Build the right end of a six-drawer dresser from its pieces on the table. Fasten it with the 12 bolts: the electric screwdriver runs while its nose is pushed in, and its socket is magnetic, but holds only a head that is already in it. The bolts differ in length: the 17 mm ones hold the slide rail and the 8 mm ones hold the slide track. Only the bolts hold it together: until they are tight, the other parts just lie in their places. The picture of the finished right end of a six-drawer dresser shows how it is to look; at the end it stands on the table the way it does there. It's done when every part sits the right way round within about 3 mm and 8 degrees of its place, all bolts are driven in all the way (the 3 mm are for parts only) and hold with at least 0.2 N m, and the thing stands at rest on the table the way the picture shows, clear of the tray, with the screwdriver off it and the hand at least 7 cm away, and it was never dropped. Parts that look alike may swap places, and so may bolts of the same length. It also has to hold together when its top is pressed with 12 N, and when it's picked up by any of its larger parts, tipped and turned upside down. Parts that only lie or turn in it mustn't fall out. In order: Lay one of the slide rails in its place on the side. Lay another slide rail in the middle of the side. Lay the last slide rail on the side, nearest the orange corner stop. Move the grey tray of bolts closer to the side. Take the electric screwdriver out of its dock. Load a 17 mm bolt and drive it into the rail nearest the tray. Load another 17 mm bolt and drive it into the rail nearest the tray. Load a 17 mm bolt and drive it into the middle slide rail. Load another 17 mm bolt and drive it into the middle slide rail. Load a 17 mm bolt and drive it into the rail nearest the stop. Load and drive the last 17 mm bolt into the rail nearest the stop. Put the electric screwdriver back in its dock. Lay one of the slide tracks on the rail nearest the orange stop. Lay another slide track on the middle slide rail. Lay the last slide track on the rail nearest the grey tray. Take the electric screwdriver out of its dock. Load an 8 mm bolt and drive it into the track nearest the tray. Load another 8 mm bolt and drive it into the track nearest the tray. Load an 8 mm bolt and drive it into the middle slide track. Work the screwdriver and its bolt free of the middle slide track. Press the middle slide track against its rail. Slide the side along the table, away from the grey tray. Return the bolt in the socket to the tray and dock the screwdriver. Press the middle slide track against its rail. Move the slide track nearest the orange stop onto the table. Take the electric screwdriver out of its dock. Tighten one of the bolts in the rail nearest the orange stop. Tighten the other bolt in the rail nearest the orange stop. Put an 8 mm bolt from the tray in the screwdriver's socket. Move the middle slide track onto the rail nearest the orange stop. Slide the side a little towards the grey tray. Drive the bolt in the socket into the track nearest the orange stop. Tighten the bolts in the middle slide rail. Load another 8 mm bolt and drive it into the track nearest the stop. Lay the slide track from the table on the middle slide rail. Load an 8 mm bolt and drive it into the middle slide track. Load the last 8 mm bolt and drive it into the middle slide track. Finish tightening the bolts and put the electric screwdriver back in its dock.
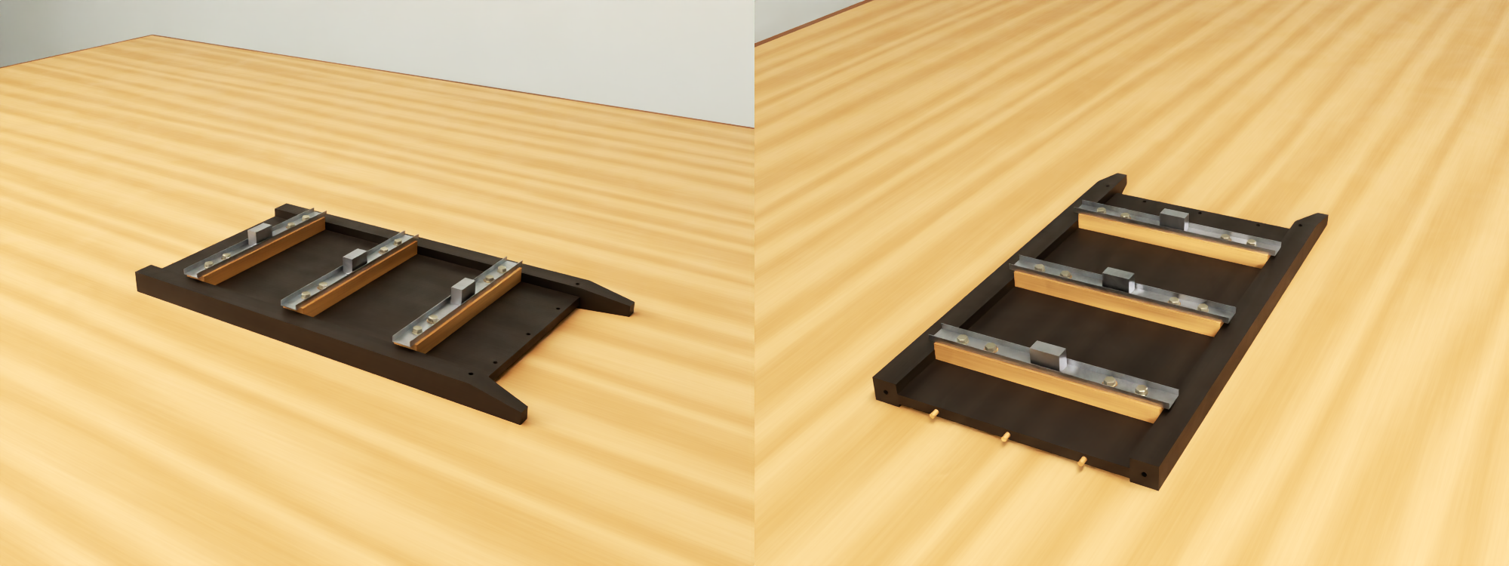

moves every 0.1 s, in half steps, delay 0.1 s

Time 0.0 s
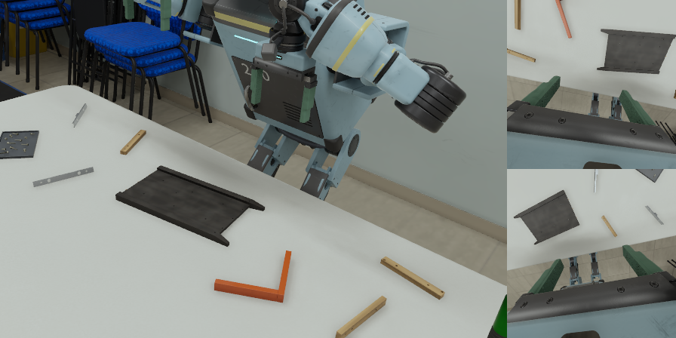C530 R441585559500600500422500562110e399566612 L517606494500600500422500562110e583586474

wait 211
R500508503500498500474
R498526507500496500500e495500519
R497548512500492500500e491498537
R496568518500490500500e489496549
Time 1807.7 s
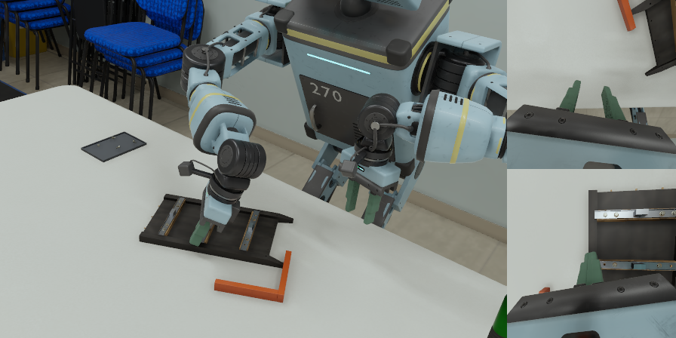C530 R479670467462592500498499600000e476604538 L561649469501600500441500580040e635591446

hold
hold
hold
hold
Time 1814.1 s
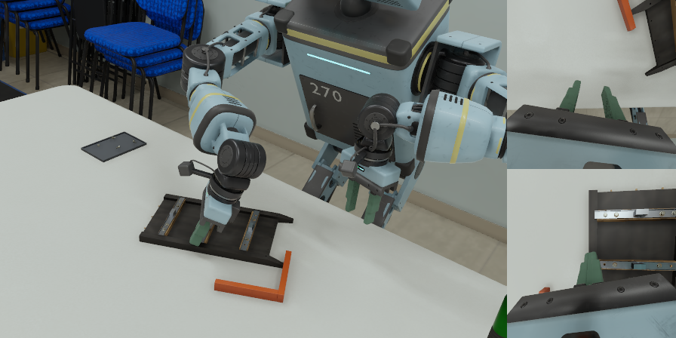C530 R479670467462592500498499600000e476604538 L561649469501600500441500580040e635591446

hold
hold
hold
hold
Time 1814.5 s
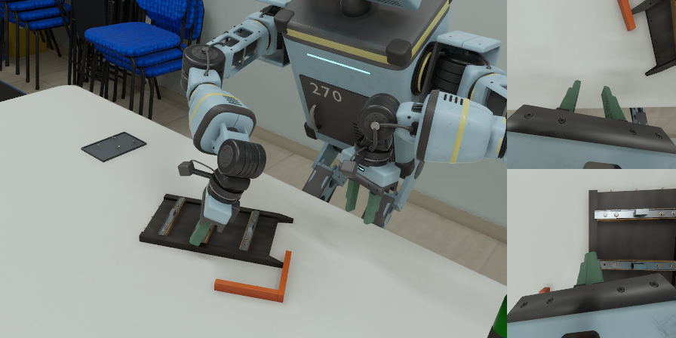C530 R479670467462592500498499600000e476604538 L561649469501600500441500580040e635591446

hold
hold
hold
hold
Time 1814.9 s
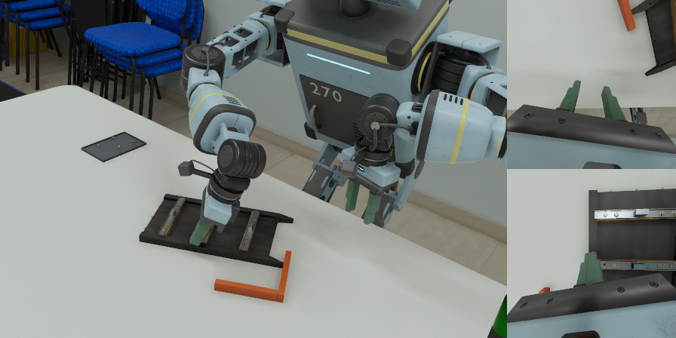C530 R479670467462592500498499600000e476604538 L561649469501600500441500580040e635591446

hold
hold
hold
hold
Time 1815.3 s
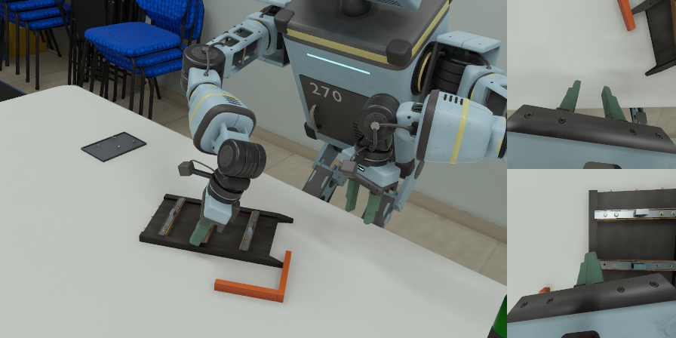C530 R479670467462592500498499600000e476604538 L561649469501600500441500580040e635591446

hold
hold
hold
hold
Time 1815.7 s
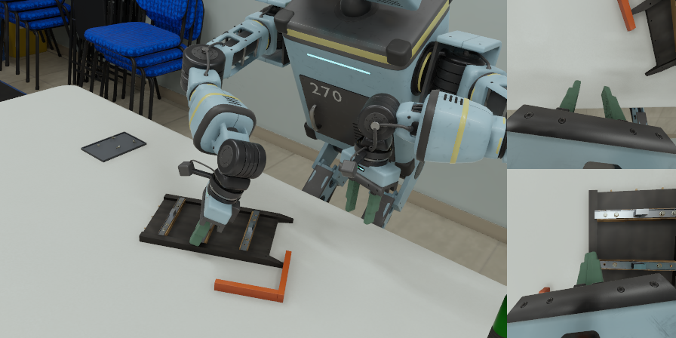C530 R479670467462592500498499600000e476604538 L561649469501600500441500580040e635591446

hold
hold
hold
hold
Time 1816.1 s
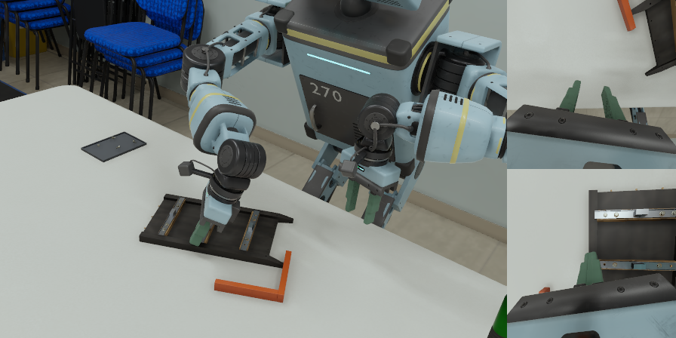C530 R479670467462592500498499600000e476604538 L561649469501600500441500580040e635591446

hold
hold
hold
hold
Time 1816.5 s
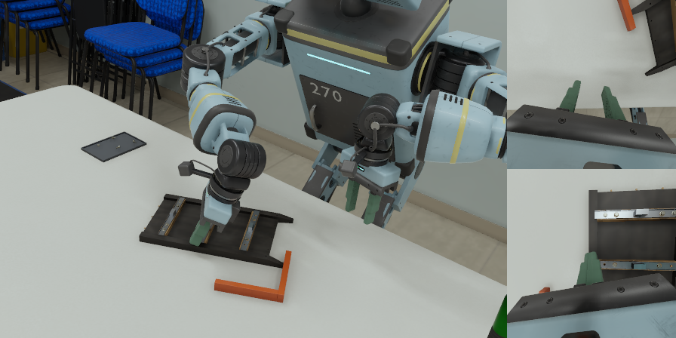C530 R479670467462592500498499600000e476604538 L561649469501600500441500580040e635591446

hold
hold
hold
hold
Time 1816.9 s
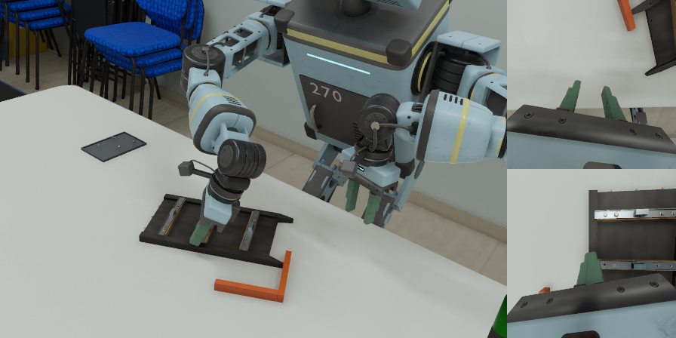C530 R479670467462592500498499600000e476604538 L561649469501600500441500580040e635591446

hold
hold
hold
hold
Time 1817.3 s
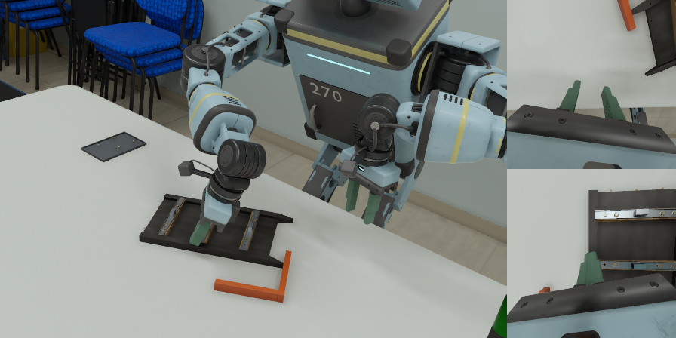C530 R479670467462592500498499600000e476604538 L561649469501600500441500580040e635591446

hold
hold
hold
hold
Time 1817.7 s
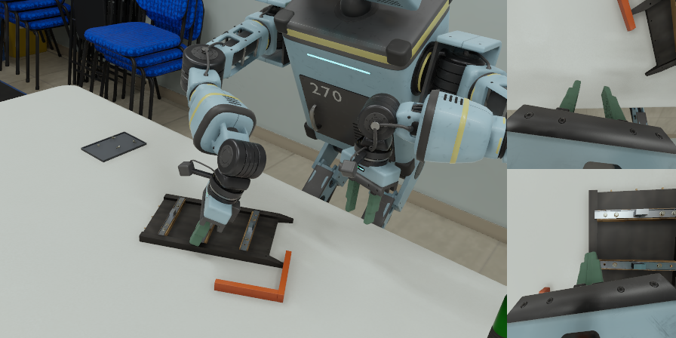C530 R479670467462592500498499600000e476604538 L561649469501600500441500580040e635591446

hold
hold
hold
hold
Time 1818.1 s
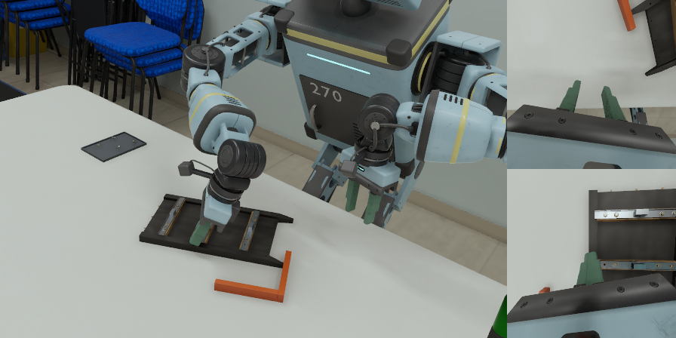C530 R479670467462592500498499600000e476604538 L561649469501600500441500580040e635591446

hold
hold
hold
R540506496
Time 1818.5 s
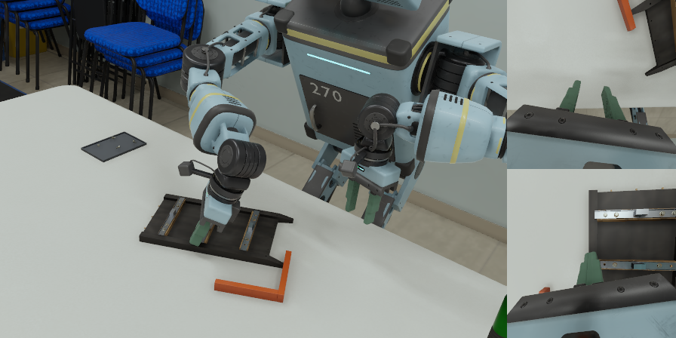C530 R479670467462592500498499600000e476604538 L561649469501600500441500580040e635591446

R538506496
R536506497
R532506498
R530504499
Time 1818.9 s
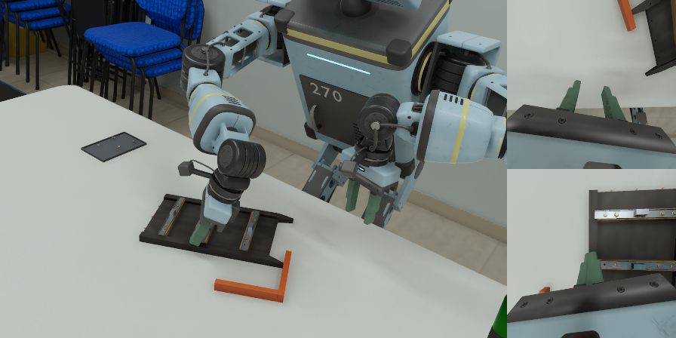C530 R479670467462593500498499600000e476604538 L561649469501600500441500580040e635591446

R527504499
R524504499
R523504500
R520504500
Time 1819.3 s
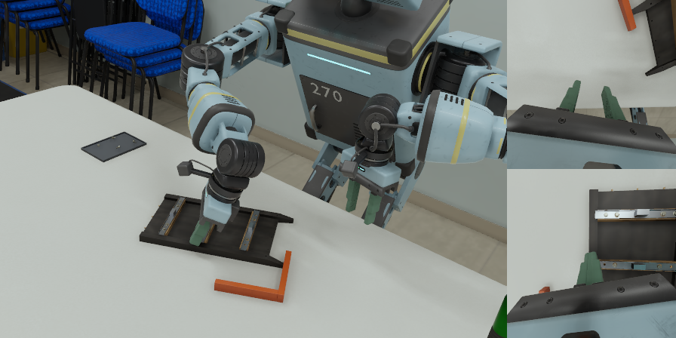C530 R479670467463593500497499600000e475604539 L561649469501600500441500580040e635591446

R516504500
R513504500
R510502500
R508502501
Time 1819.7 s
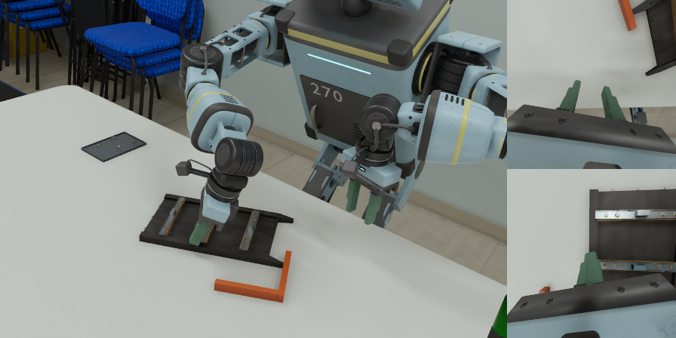C530 R478670467464593499497500600000e475604539 L561649469501600500441500580040e635591446

R506502501
R503502500
R501502502
R498500501
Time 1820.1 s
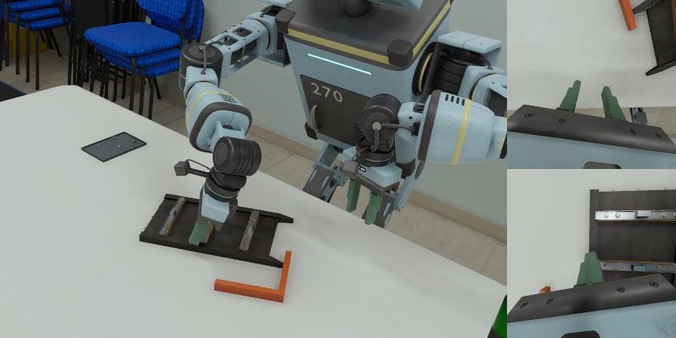C530 R478670467465594499496500600000e474604539 L561649469501600500441500580040e635591446

R497500502
R494500502
R492500503
R491500502
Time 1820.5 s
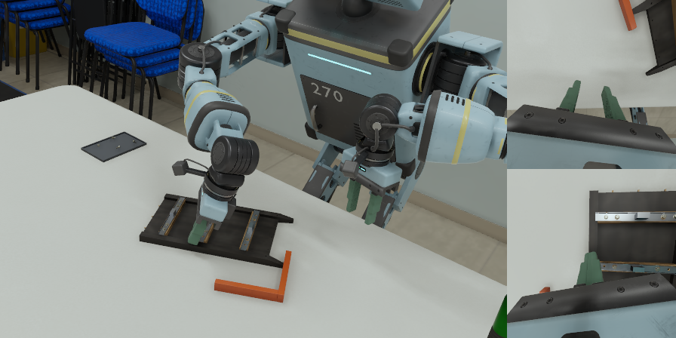C530 R477670467466594499496500600000e473603540 L561649469501600500441500580040e635591446

R491500502
R493500501
R494500502
hold
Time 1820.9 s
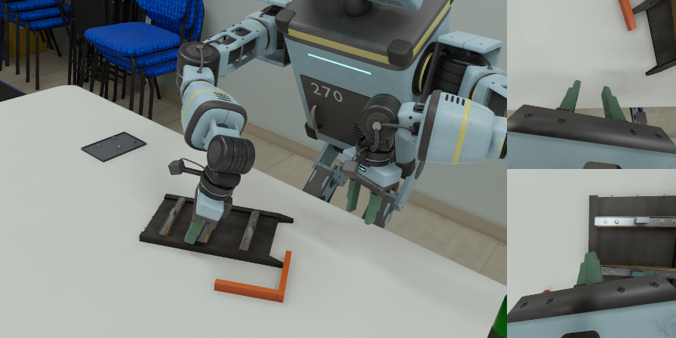C530 R476670468466594499496500600000e472603541 L561649469501600500441500580040e635591446

hold
hold
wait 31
R500496500
R498484501
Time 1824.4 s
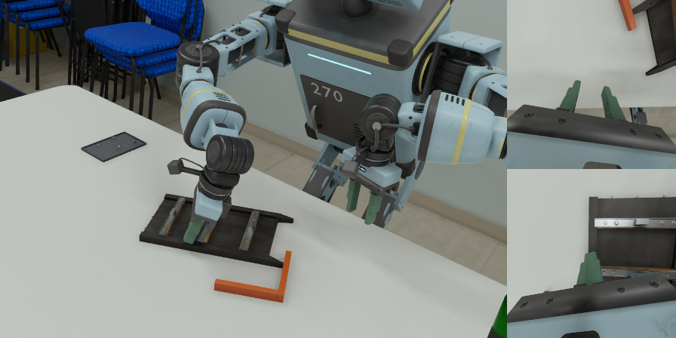C530 R475670468466594499496500600000e472603541 L561649469501600500441500580040e635591446

R498474501502498499540
R501478502503490498540
R504486499506482495540
R504494499508476494537
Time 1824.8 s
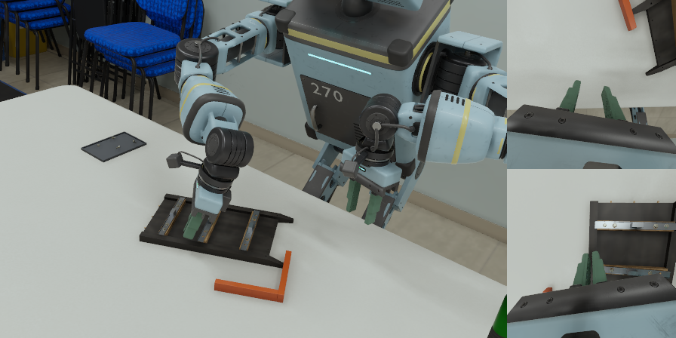C530 R475666468467594499493499600013e471601541 L561649469501600500441500580040e635591446

R504498499508476494500
R506502501508476494500
R504502499508474494500
R504502499508474494500
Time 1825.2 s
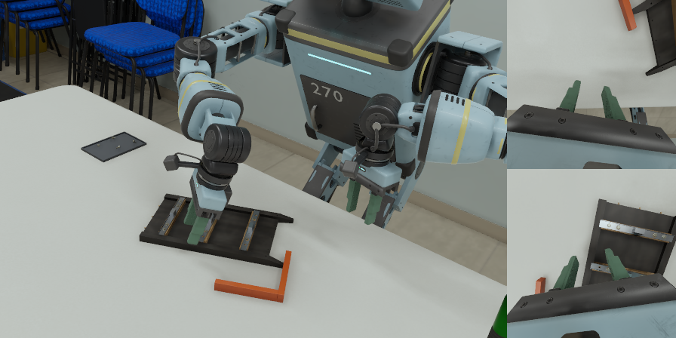C530 R476665468472596499476493597050e471601542 L561649469501600500441500580040e635591446

R504500499508476494500
R504500499508476494500
R504502499507474492500
R506502501507474492500
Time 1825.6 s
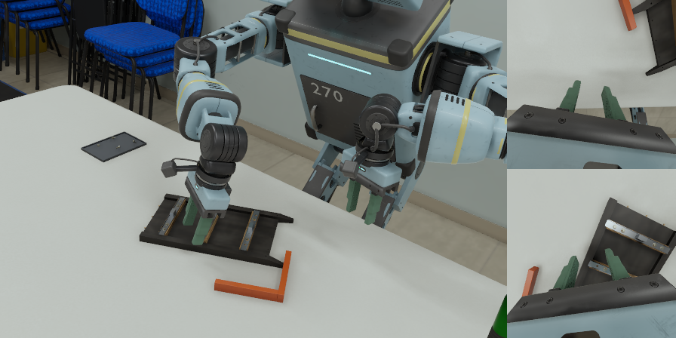C530 R477666468476597500457490590050e471601542 L561649469501600500441500580040e635591446

R504500502505474493500
R504498499505474493500
R504498499505474493500
R504500499505474493500
